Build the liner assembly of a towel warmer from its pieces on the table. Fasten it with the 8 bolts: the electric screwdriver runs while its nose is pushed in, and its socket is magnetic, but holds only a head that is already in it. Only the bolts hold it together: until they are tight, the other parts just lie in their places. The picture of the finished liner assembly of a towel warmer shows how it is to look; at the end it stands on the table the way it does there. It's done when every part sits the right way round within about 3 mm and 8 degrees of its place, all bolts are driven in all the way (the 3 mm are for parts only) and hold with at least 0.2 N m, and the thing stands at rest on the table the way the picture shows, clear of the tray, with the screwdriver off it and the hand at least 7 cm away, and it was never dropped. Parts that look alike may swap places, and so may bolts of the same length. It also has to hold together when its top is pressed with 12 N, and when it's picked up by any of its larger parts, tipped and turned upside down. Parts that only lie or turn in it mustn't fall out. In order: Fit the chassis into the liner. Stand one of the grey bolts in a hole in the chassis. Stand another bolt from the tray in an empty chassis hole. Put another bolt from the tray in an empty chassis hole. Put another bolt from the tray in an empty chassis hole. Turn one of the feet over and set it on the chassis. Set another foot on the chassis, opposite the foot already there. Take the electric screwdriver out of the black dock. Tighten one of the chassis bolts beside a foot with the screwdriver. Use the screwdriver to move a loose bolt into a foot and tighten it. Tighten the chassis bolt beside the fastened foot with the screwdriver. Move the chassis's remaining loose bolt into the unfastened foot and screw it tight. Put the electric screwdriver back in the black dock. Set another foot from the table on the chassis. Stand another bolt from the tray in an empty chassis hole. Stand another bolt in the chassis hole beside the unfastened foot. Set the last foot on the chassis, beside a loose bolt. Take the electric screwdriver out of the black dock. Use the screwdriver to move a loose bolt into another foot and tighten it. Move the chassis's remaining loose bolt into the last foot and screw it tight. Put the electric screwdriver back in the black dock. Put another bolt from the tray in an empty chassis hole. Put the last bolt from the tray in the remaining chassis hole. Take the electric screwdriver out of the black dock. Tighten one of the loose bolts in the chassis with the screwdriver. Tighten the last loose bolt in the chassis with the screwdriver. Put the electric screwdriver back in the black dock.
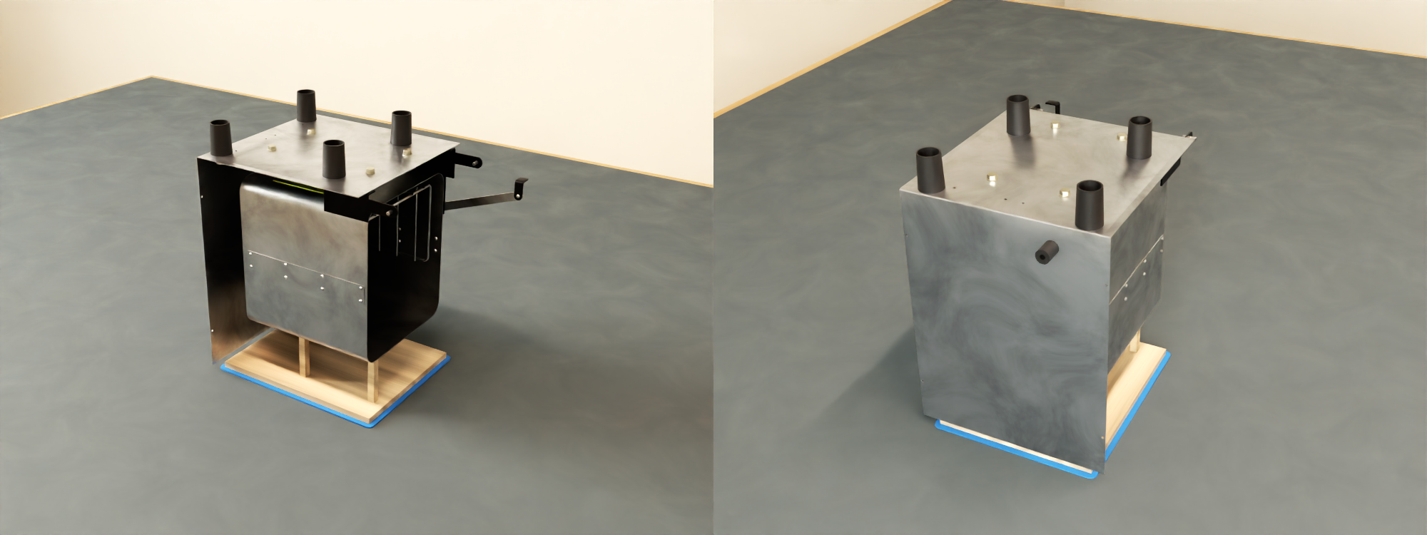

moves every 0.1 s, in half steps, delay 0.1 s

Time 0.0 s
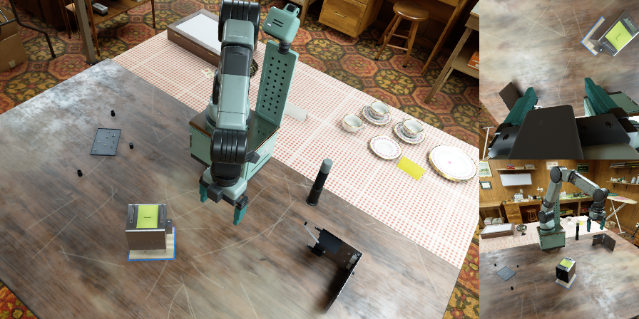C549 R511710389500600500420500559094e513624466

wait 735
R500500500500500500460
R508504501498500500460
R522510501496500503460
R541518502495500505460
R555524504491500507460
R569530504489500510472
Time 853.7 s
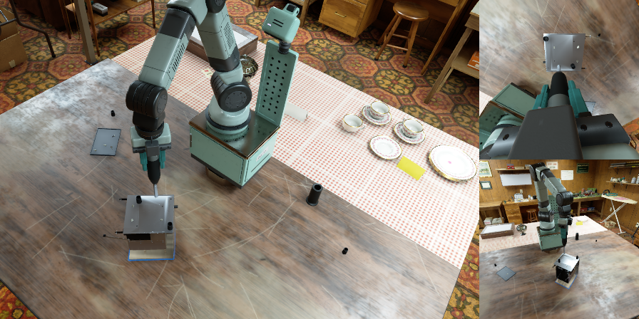C549 R462710422500600500403500474035e489620492

R451502507
R464500503
R474500502
R488498502
R496498501
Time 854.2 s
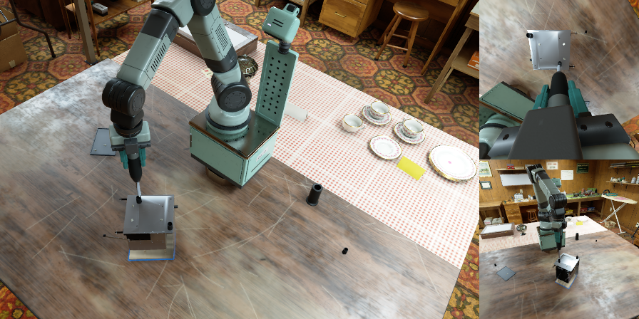C549 R450711423500600500403500474035e483622491

hold
hold
hold
hold
hold
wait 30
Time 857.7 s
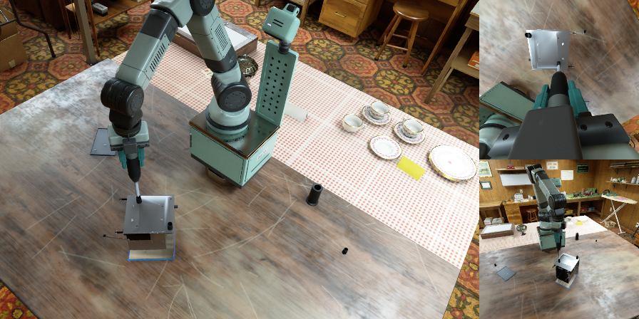C549 R450711423500600500403500474035e483622491

hold
hold
hold
hold
hold
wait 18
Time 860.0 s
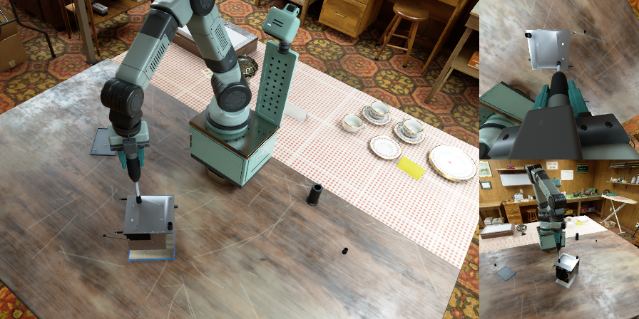C549 R450711423500600500403500474035e483622491

hold
hold
hold
hold
hold
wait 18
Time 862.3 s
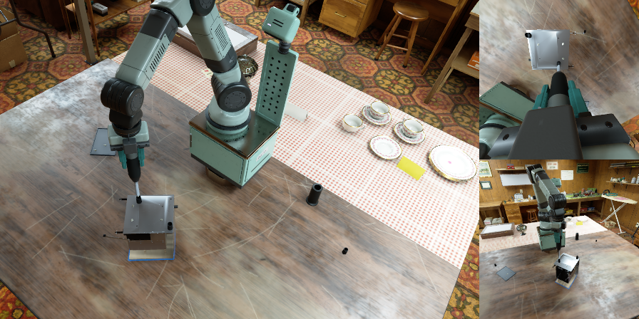C549 R450711423500600500403500474035e483622491

hold
hold
hold
hold
hold
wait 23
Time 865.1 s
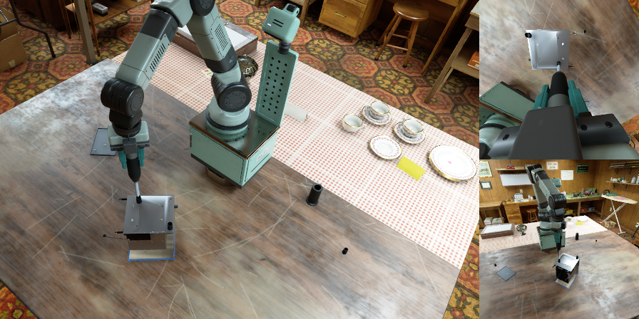C549 R450711423500600500403500474035e483622491

hold
hold
hold
hold
hold
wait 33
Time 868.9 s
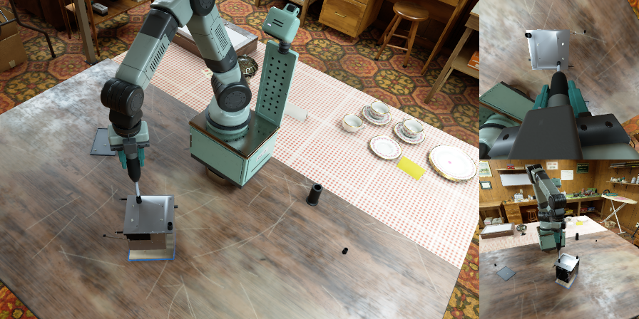C549 R450711423500600500403500474035e483622491

hold
hold
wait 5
R498504500
R498512500500500498500
R500514500
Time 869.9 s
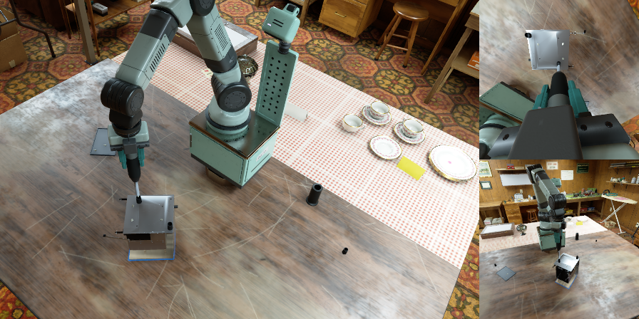C549 R450712423500600500403500474035e482622491

R500508500
R500502500
hold
hold
hold
hold
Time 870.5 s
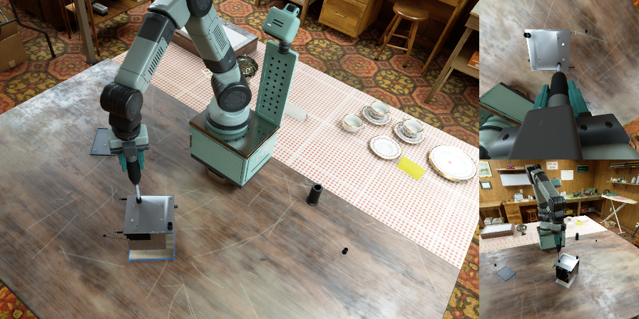C549 R450714423501600500403501474035e481623491

hold
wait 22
R500500500
R500504500
R500508500
R500508500
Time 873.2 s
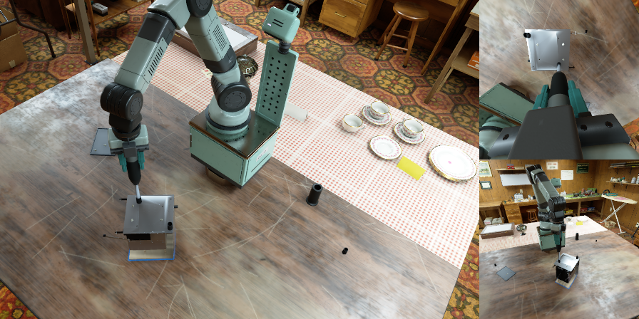C549 R450715423501600500403501474035e481623491

R500508500
R500508500
R500506500
R500506500
R500506500
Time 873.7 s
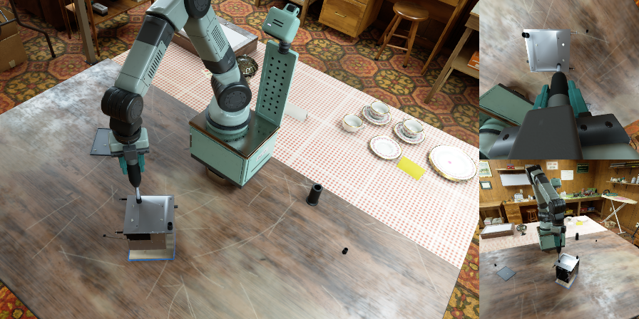C549 R450718423501600500403501474035e480624490

hold
R500500502
hold
hold
hold
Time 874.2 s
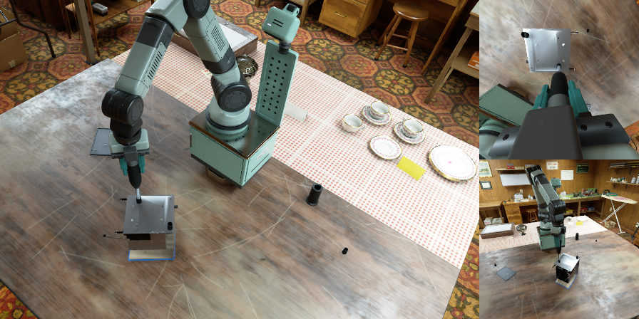C549 R450719423501600500403501474035e479624490

hold
hold
hold
hold
hold
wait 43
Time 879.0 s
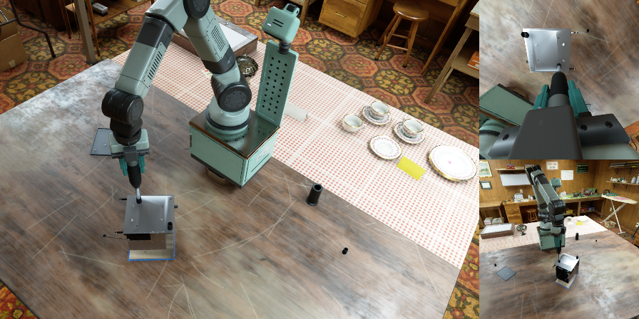C549 R450719423501600500403501474035e479624490

hold
hold
hold
hold
hold
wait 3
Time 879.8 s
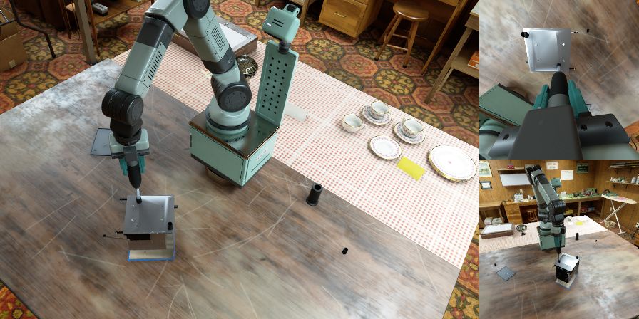C549 R450719423501600500403501474035e479624490

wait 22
R500500500
hold
R500500500
R500502500
hold
R500504500
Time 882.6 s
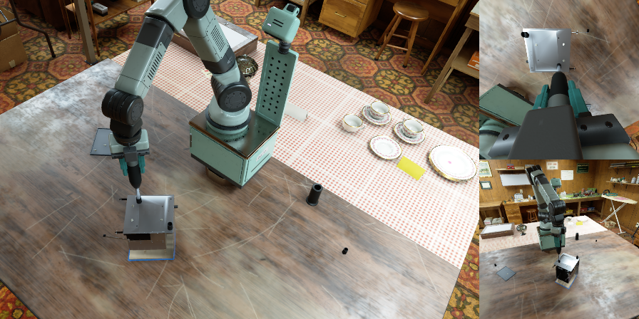C549 R450719423501600500403501474035e479624490

hold
R500504500
R500504500
hold
R500506500
hold
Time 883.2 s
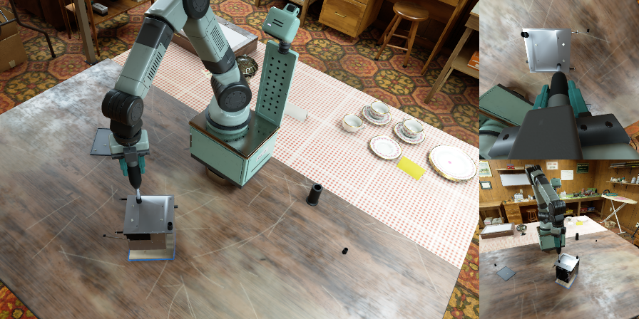C549 R450719423501600500403501474035e479624490

hold
hold
hold
R500506500
hold
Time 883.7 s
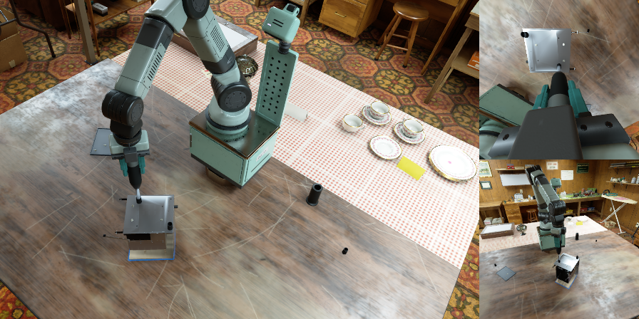C549 R450720423501600500403501474035e479624490

hold
hold
hold
hold
hold
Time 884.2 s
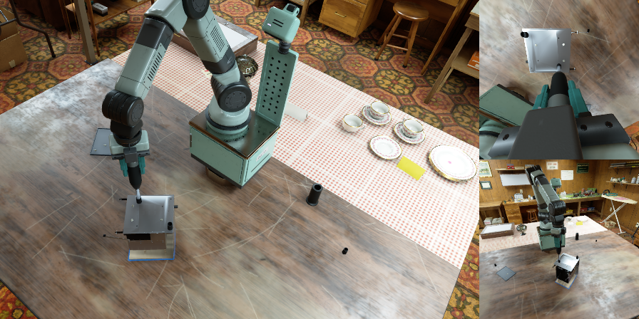C549 R450720423501600500403501474035e479624490

R500506500
hold
hold
hold
hold
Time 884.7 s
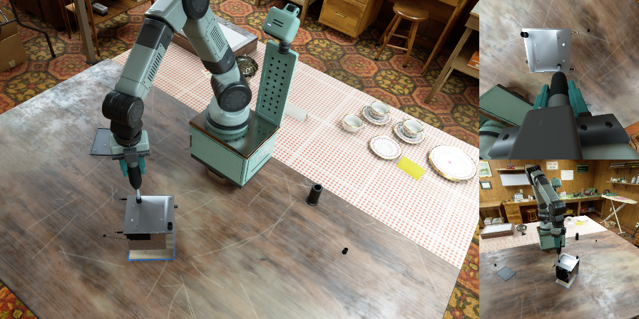C549 R450720423501600500403501474035e479624489

hold
hold
R500506500
hold
hold
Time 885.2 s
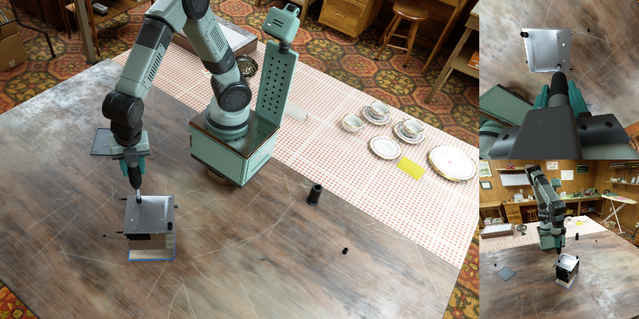C549 R450720423501600500403501474035e479624489

hold
hold
hold
R500506500
hold
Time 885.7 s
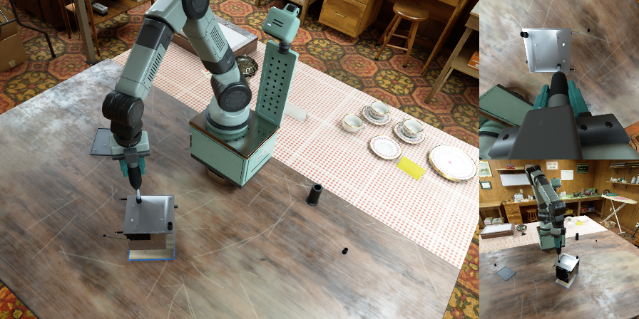C549 R450720423501600500403501474035e479624489

hold
hold
hold
hold
R500506500
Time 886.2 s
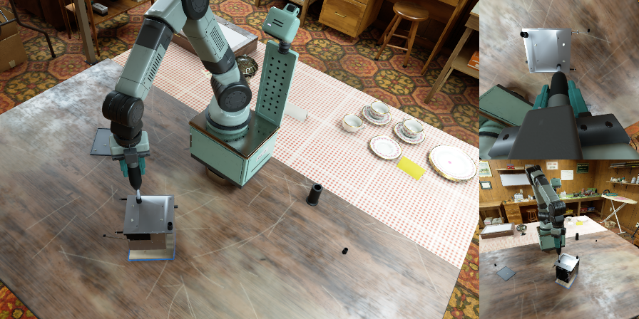C549 R450720423501600500403501474035e479624489

hold
hold
hold
hold
hold
